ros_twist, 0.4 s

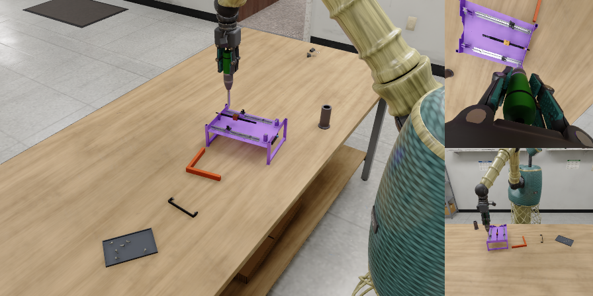R 622 -708 274, 1 -2 -100, 95 -32 2, 35. Base. Camera 414 646 946, 14 -78 -61, -99 -15 -3

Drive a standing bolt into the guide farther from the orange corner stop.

twist: {linear: {x: 0.004, y: -0.003, z: -0.034}, angular: {x: 0.00, y: 0.00, z: 0.00}}
gripper: {position: 0.000}
cmd_vel: {linear: {x: 0.000, y: 0.000}, angular: {z: 0.000}}
